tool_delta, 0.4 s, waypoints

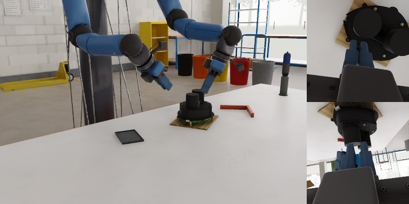R 47 217 1073, 54 70 47, -64 -1 76, 11. L 198 243 1114, -40 92 4, 15 3 99, 6. Base. Camera 389, 0 25 97, 100 1 0

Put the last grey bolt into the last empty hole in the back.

R500500500 L482503528491492515494 B500500500
